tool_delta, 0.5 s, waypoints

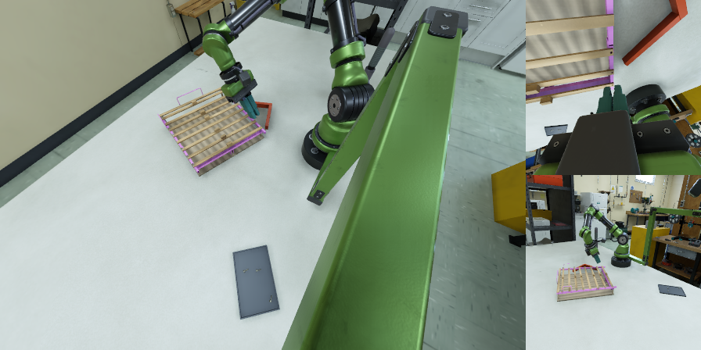R -32 428 471, 41 89 -20, 68 -15 72, 6. Camera 528, 0 88 47, 100 0 0

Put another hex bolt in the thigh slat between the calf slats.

R551525477527496563498
